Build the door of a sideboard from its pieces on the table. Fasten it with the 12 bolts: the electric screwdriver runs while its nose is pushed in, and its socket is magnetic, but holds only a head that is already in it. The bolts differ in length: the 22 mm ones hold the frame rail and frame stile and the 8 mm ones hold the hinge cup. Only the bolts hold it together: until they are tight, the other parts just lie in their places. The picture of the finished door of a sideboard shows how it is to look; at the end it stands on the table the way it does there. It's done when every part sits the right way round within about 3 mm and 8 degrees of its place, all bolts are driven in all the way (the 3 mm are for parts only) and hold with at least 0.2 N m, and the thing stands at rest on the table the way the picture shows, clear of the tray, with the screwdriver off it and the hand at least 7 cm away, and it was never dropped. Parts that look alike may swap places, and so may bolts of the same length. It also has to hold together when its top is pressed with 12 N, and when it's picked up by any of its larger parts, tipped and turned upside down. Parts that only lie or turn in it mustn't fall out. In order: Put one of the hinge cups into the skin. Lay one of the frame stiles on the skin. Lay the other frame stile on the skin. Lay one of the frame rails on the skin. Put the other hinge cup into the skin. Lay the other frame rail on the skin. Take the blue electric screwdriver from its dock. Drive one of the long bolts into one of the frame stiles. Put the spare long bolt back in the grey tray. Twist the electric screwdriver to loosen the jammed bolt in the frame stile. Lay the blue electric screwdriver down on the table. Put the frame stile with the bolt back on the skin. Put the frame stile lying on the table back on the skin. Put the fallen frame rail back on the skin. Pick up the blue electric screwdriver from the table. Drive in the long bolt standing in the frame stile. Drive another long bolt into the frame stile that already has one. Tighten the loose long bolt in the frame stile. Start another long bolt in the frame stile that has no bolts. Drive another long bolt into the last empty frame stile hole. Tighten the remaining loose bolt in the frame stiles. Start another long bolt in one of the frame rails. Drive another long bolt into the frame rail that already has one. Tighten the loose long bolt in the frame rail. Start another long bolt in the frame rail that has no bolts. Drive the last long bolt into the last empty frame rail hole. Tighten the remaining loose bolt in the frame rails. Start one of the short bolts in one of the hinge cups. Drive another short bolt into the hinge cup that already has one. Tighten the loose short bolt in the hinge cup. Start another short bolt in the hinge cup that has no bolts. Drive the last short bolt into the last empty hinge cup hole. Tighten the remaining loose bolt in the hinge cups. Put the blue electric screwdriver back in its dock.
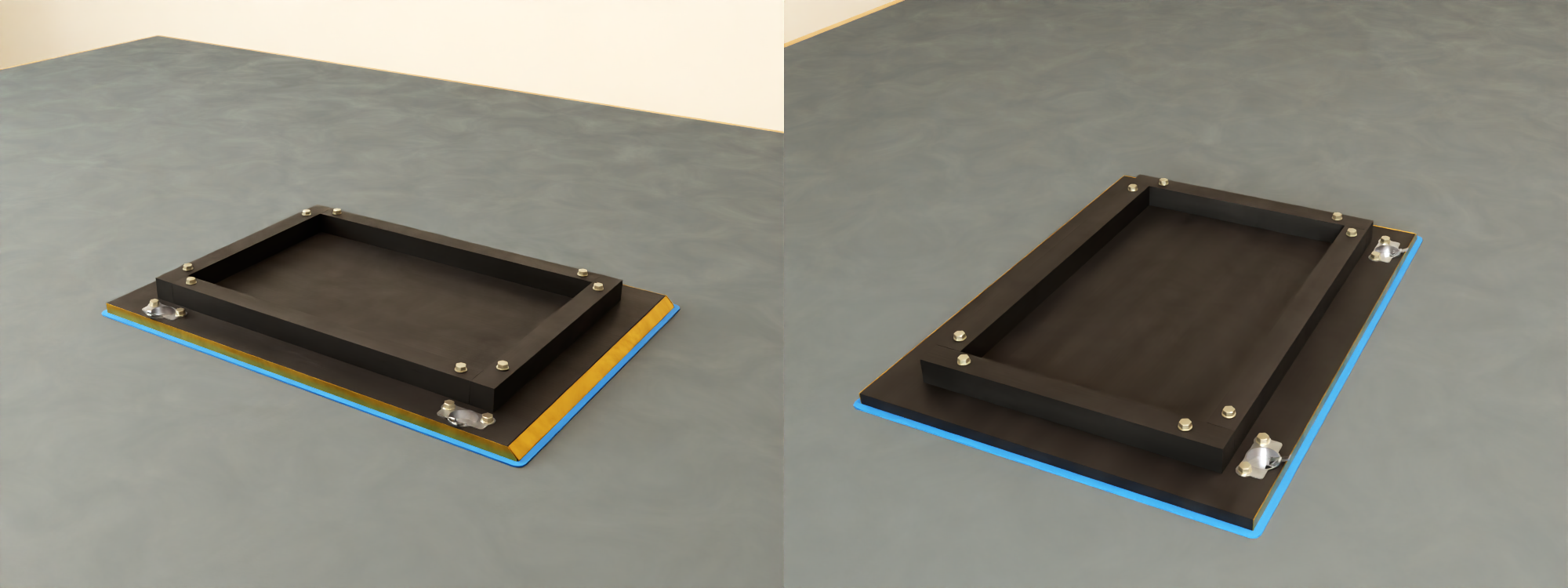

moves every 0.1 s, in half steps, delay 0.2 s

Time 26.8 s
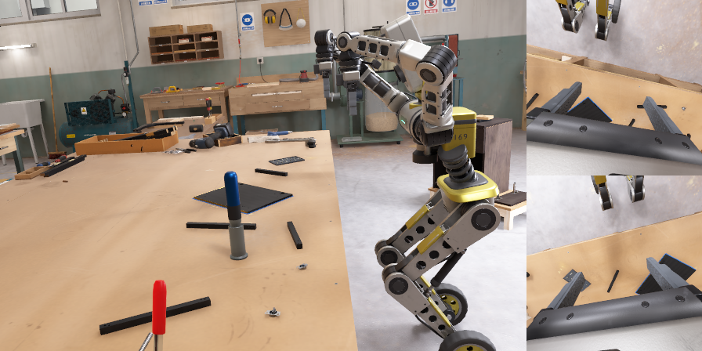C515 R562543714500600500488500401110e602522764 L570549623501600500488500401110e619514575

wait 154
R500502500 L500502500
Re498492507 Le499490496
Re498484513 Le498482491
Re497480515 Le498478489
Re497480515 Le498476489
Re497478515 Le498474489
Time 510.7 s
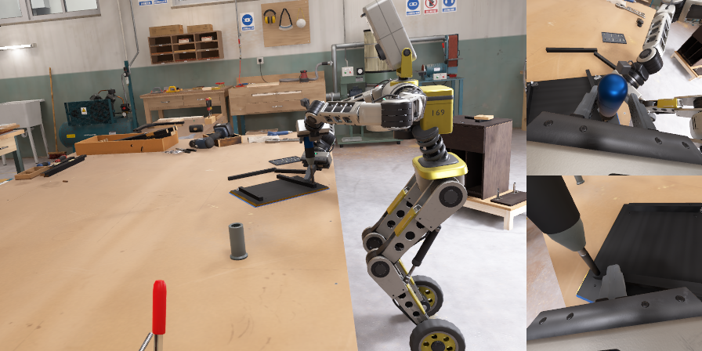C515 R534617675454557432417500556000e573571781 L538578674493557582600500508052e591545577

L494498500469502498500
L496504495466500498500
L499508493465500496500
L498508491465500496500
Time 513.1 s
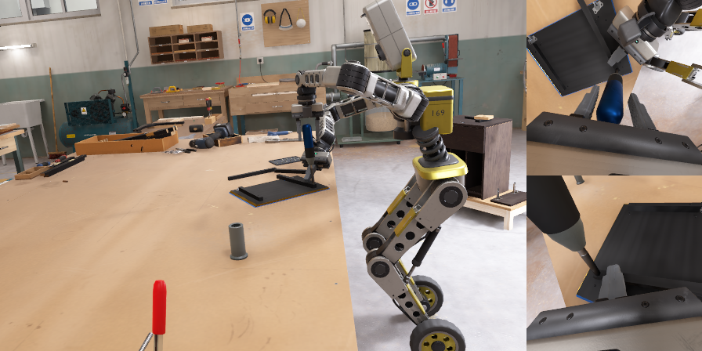C515 R534617675454557432417500556000e573571781 L538577669499600498598501481052e567521604

L497502500499604498500e497512497
L497502500502604499500
L497504500502602499500
L496504498500602500500e496512498
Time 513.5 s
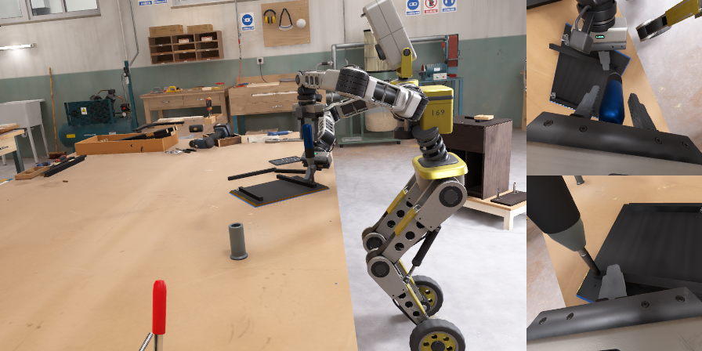C515 R534617675454557432417500556000e573571781 L538577669498600499558500419052e566524603

L496502501500604500500
L496502501500604500500
L497504500499602498500
L497504500499574498500e498504501
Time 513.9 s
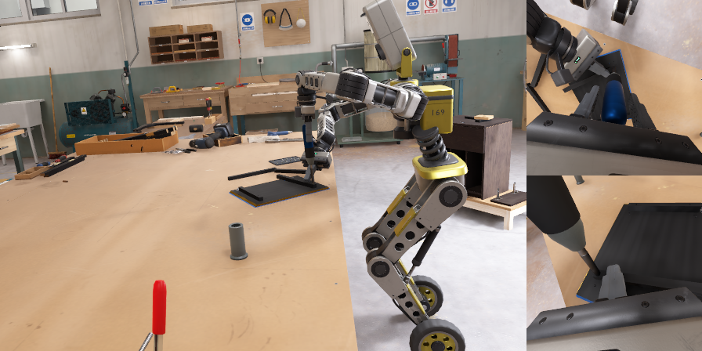C515 R534617675454557432417500556000e573571781 L538577669499600501496501400052e565527602

L496502501500532500500
hold
L497502500500500500500
hold
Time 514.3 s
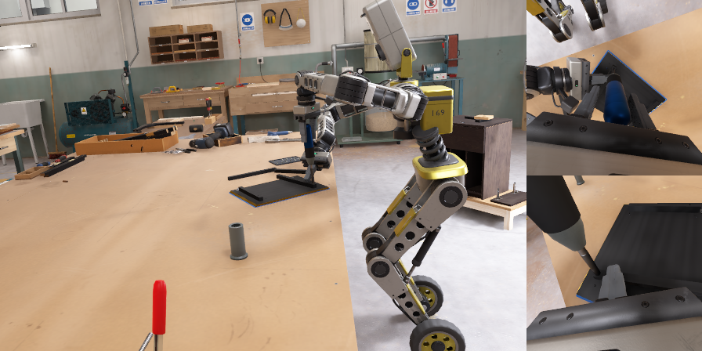C515 R534617675454557432417500556000e573572781 L538577669500600501439501421052e565529602

R501544507
hold
hold
hold
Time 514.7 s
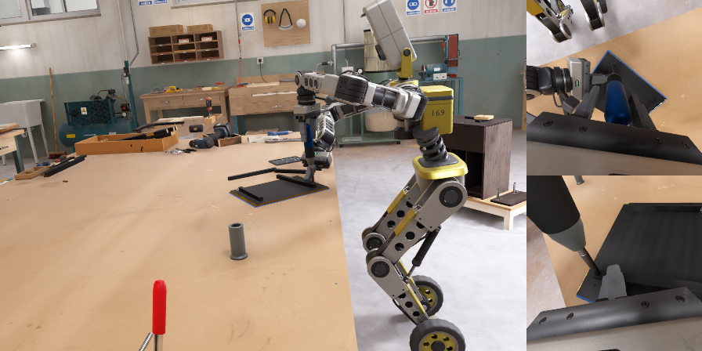C515 R534617675454557432417500556000e573571781 L538577669499600501439500421052e565529602

hold
hold
hold
hold
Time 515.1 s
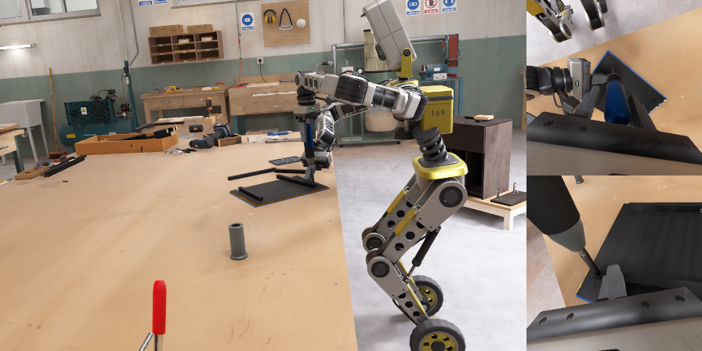C515 R534617675454557432417500556000e573571781 L538577669499600501439500421052e565529602

hold
hold
hold
hold
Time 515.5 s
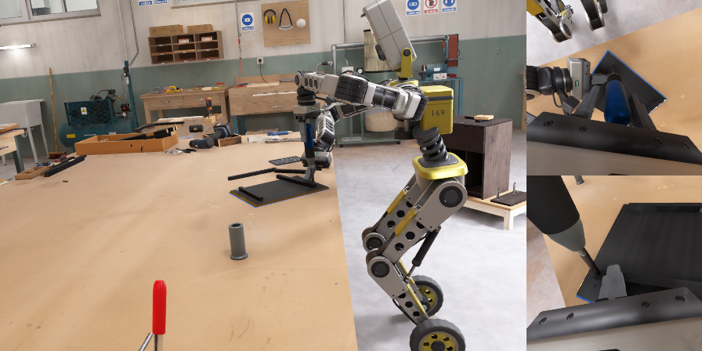C515 R534617675454557432417500556000e573571781 L538577669499600501439500421052e565529602

hold
hold
L497502500500500500460
L496502498502500499460
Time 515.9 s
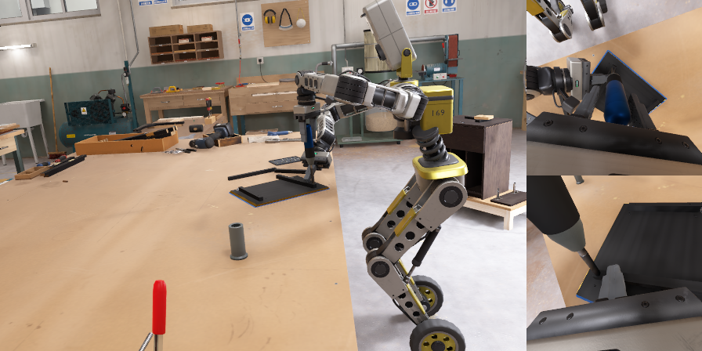C515 R534617675454557432417500556000e573571781 L538577669499600501439500421052e565529602

L497502500502500499460
hold
L494502500497476503500
L493502498495434504500
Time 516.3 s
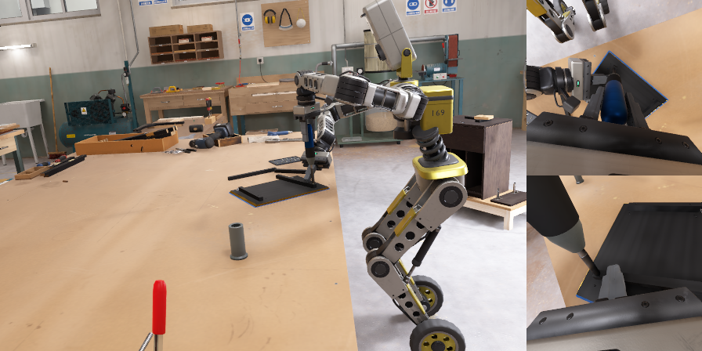C515 R534617675454557432417500556000e573571781 L538577669501600503439503421036e565529602

L493502498495404504500
L493502498495394504500e504480505
L494502500495392504500
L496500498495392504500
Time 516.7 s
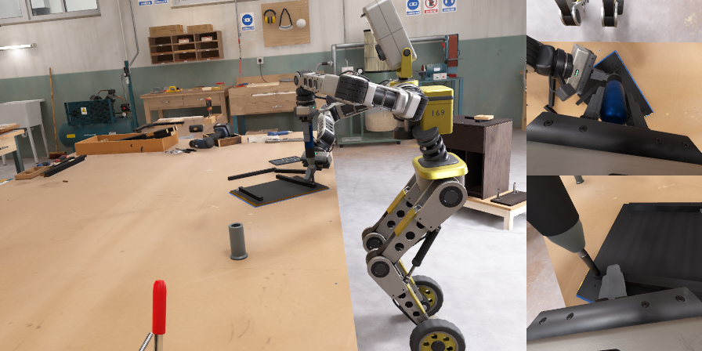C515 R534617675454557432417500556000e573571781 L538577669501600502476503403035e565529602

L496498498495394504500e504480505
L494498500495394504500
L493500501497392503500
L493498501497390505500e507478508
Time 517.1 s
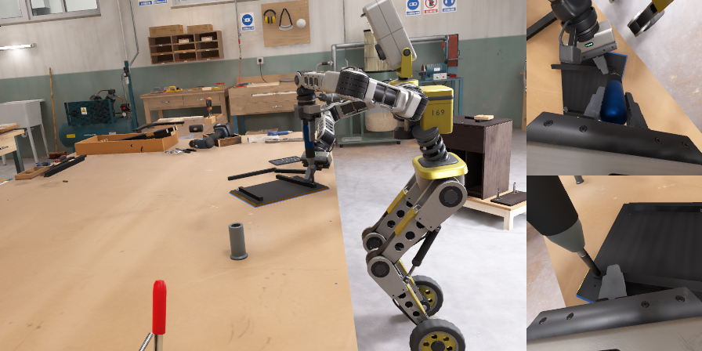C515 R534617675454557432417500556000e573571781 L538577669501600501552500414035e566525603

L493498501497392505500
L493498501498392507500
L493500501501392507500e510480499
L492500499499390508500
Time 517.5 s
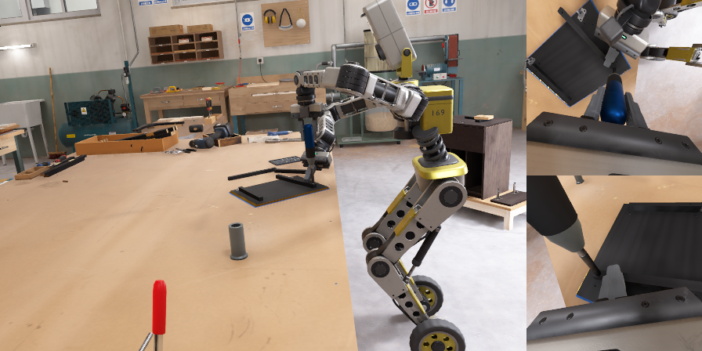C515 R534617675454557432417500556000e573571781 L538577669502600499594498467034e566521605

L492500499497392508500
L490500498495392507500e508478506
L492498497494392505500
L492500497492392507500
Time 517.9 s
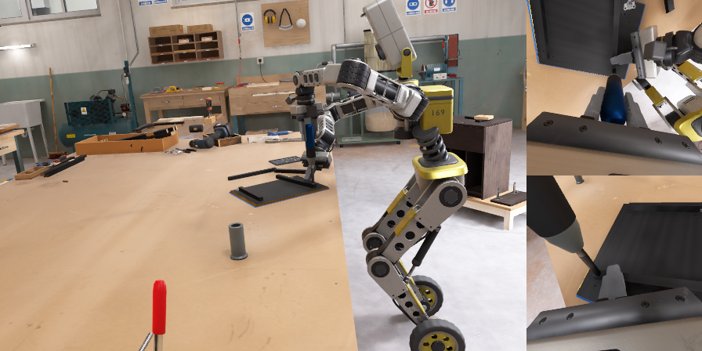C515 R534617675454557432417500556000e573571781 L539577669504600500585497553034e568519605

L493498498491392505500e510470512
L493500498491392505500
L494502500490392504500
L495500497491392502500e510470515
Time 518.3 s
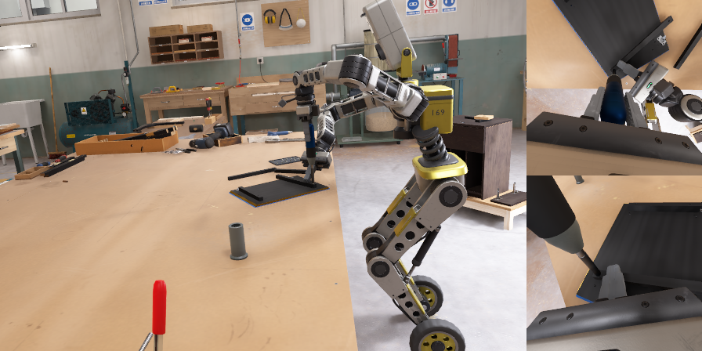C515 R534617675454557432417500556000e573571781 L538577669504600502532497595035e569515605

L496498498491392502500
L496498501493392501500
L496498501493392501500e505482515
L497500503493392501500
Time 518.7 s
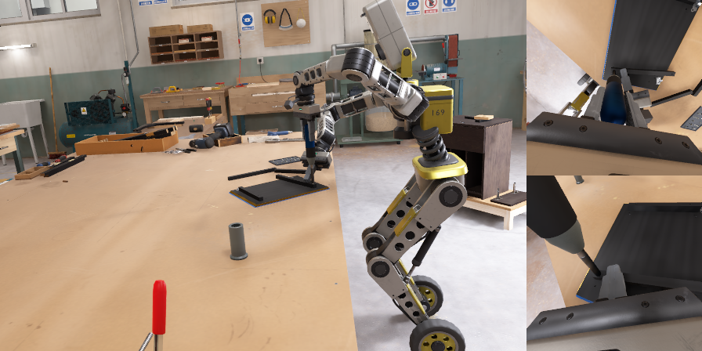C515 R534617675454557432417500556000e573571781 L538577669503600503446499584034e572511606

L495498504493416501500
L494498502496458501500
hold
hold
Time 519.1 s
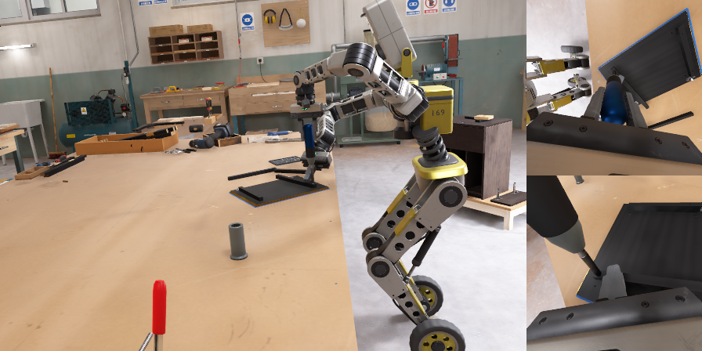C515 R534617675454557432417500556000e573571781 L538577669503600502403502526035e573508608

hold
hold
hold
hold
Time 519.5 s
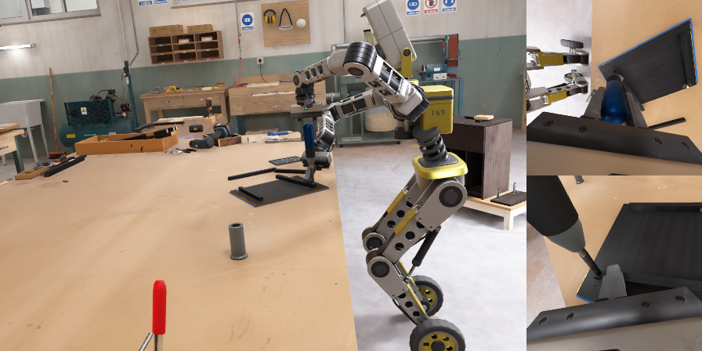C515 R534617675454557432417500556000e573571781 L538577669503600502402502521034e573507608

hold
hold
hold
hold
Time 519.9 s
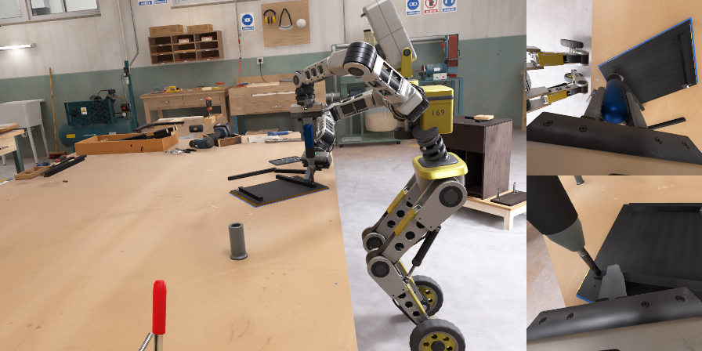C515 R534617675454557432417500556000e573571781 L538577669503600503402502521034e573507608

hold
L494502500
L494500500
hold
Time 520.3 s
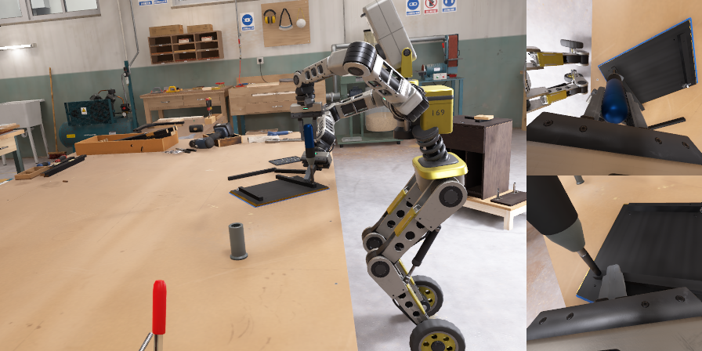C515 R534617675454557432417500556000e573571781 L538577669503600502402502521035e573507608

hold
L493502498
L493500498
L493504498495502504516
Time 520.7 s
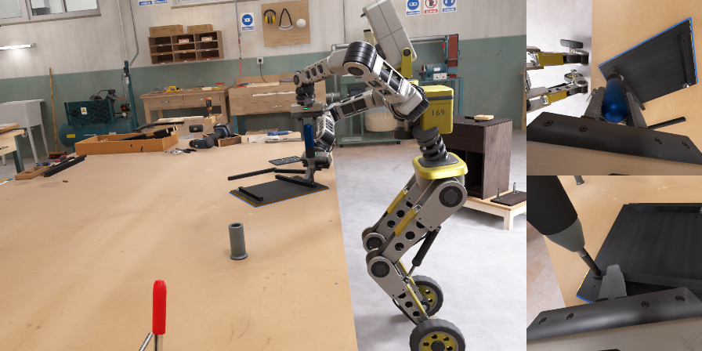C515 R534617675454557432417500556000e573571781 L538577669503600502402502521034e573507608

hold
hold
L497502500497500500500
L499502498499520498500
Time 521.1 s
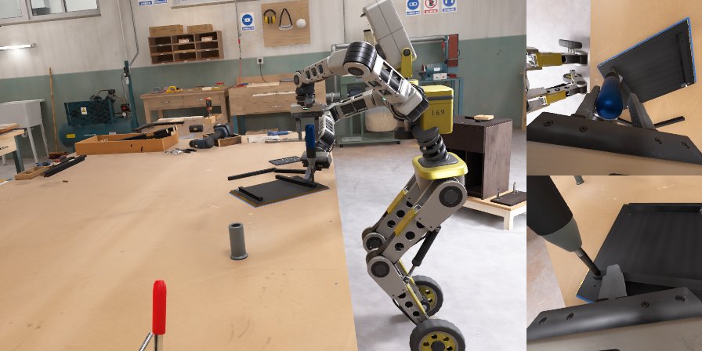C515 R534617675454557432417500556000e573571781 L538577669501600502402501521050e573507608

L497502497499562498500
L496504498500594500500
L496504498500606500500
L497504500500608500500
